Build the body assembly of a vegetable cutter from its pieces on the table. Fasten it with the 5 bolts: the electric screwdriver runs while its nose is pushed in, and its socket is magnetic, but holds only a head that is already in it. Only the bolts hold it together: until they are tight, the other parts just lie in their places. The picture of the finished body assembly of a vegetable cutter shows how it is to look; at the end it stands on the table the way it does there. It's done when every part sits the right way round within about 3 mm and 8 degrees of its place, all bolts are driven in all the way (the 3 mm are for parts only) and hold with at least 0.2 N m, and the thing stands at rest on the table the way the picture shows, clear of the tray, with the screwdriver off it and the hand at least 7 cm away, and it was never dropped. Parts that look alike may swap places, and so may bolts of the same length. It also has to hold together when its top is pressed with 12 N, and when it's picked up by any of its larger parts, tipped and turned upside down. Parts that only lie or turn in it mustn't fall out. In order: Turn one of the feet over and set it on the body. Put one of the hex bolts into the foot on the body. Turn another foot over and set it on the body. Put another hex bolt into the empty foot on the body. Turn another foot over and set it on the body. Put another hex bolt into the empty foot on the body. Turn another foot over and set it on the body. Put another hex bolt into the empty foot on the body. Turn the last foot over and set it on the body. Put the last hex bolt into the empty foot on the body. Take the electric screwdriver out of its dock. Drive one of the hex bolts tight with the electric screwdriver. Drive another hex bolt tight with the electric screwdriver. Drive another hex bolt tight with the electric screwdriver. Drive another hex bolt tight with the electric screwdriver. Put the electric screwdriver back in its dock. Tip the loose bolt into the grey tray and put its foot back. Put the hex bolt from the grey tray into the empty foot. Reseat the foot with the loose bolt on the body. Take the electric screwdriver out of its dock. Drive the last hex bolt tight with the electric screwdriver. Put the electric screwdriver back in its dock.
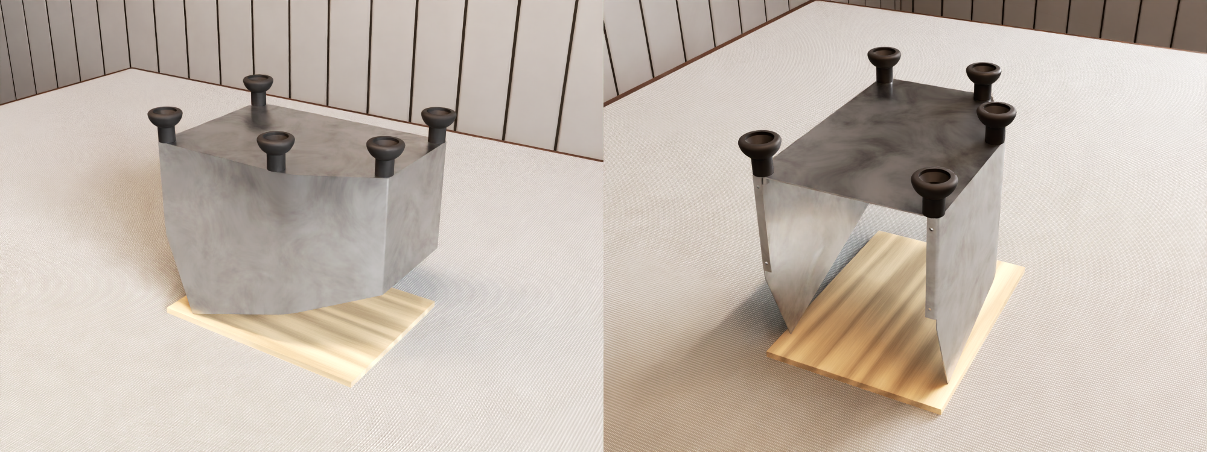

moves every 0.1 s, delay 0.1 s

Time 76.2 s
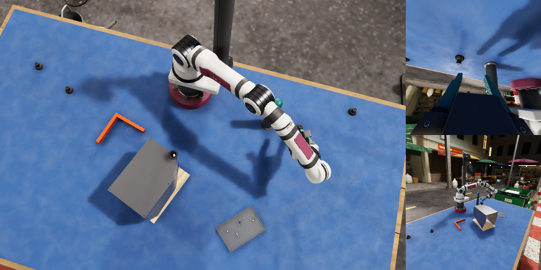C573 R577806350494568573400500492052

R520512518507518500500
R517510515506516500500
R513508511505512499500
R508506507504509499500
R504504504
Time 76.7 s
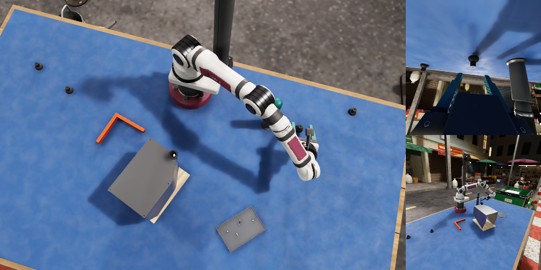C573 R586811358515560579402500518052

R502501502501502500500
hold
hold
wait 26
R500502500
R500504501
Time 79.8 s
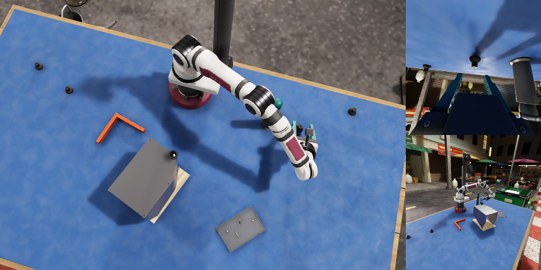C573 R587811359518558579402500522052

R500509501
R500513502
R500516502
R500518502
R500515501
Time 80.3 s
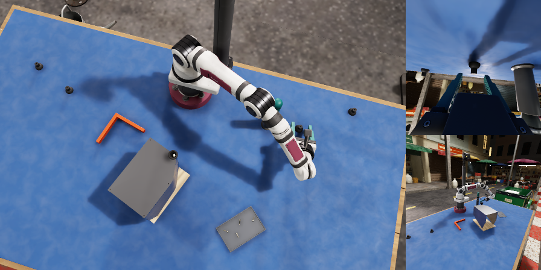C573 R587817360517558579402500522052

R500512500499501500500
R500508500
R500504500500500500494
R500502500
hold
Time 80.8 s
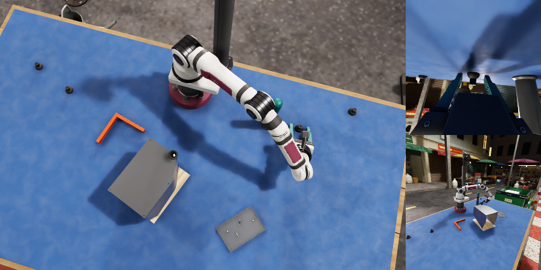C573 R587822360518558579402500522052

R500500500500500500494
hold
R500500500500501500494
hold
R500500500500500500494
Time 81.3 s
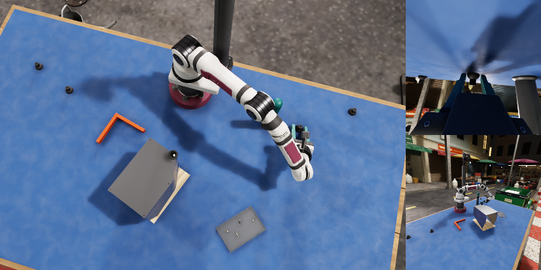C573 R587823360518558579402500522034

hold
R500500500500500500494
hold
hold
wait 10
R500498499499500500500
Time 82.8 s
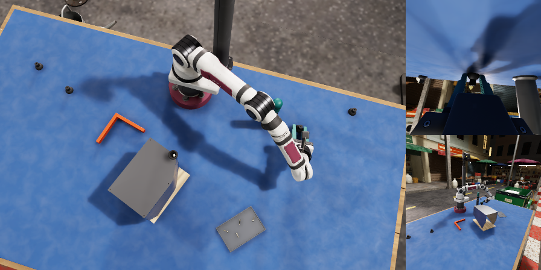C573 R587823360518558579403500522030

R499495497498500500500
R497491495496501501500
R495489491494503502500
R493490486490504503500
R490492482487505504500
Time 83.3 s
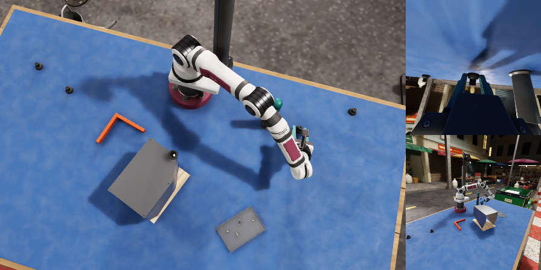C573 R585819357520565574403500526030

R488495479485505505500
R486498478484506505500
R485500478483506506500
R484500477483506507500
R483500476483506507500
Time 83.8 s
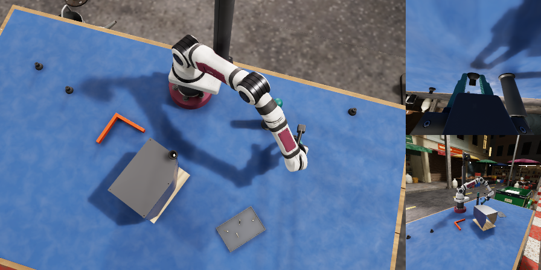C573 R578817346520584550407500536030

R483501476483506507500
R482502477483506508500
R481502478484506509500
R480501478484507509500
R481501478484507509500
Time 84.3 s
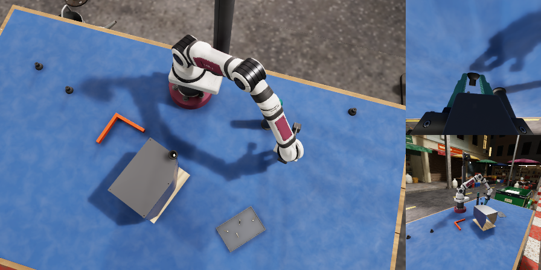C573 R568818334511597521412500547030

R481501478484506509500
R480501479484506510500
R479501479485507510500
R479501478485507511500
R479500478485506511500
